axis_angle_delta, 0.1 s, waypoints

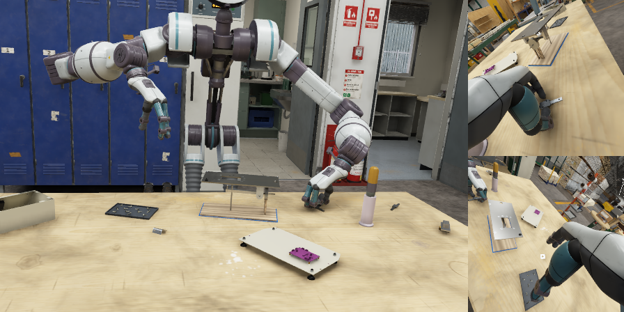R 601 -298 274, 0 0 -100, 86 50 0, 119, tips 21 -14 152, 30 130 154, 6 130 154. L 613 288 0, -11 -6 -99, -47 88 0, 13, tips 24 -35 133, 26 -82 135, 9 -54 93. Base. Camera 1966 -312 532, -95 20 -24, 19 98 6

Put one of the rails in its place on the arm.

right position: 0.1 0.1 0.0; rotation: -0.25 -0.91 0.33 0.9; thumb: 0.0 0.0 0.0; index: 0.0 0.0 0.0; middle: 0.0 0.0 0.0
left position: 0.0 0.0 0.0; gripper: 1.0; thumb: 0.0 -0.4 0.0; index: 0.0 0.4 0.0; middle: 0.0 0.0 -0.1
base: 0.1 0.0 0.0
